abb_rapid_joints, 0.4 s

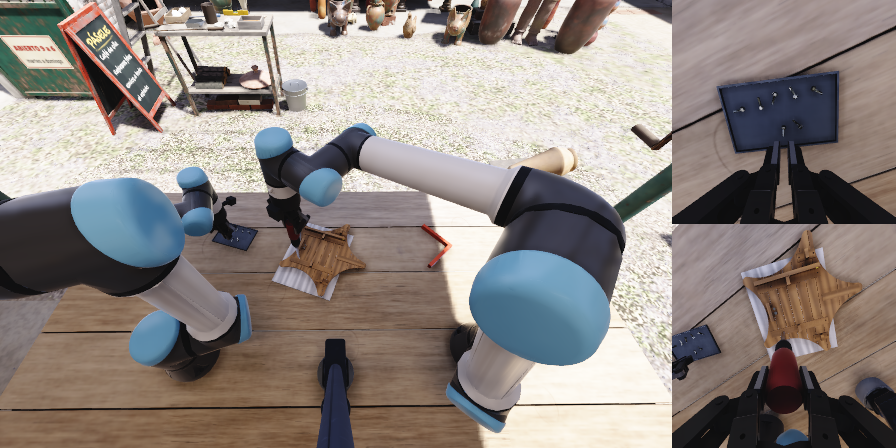R joints 49 16 86 103 90 84, 353 124 246, 0 0 -100, -57 -82 0, 34. L joints -17 0 138 137 90 138, 447 398 59, 0 0 -100, -41 -91 1, 8. Camera -87 -1 855, 59 0 -81, -1 -100 0
T_ROB_R: MoveAbsJ [49.1,16.5,86.0,102.5,89.9,84.2], vmax, fine, tool0;
T_ROB_R: g_MoveTo 34.3;
T_ROB_L: MoveAbsJ [-17.1,-0.3,137.5,137.1,89.8,138.4], vmax, fine, tool0;
T_ROB_L: g_MoveTo 8.0;

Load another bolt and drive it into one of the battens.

T_ROB_R: MoveAbsJ [49.3,17.0,88.0,105.0,89.9,84.4], vmax, fine, tool0;
T_ROB_R: g_MoveTo 0.0;
T_ROB_L: g_MoveTo 9.0;
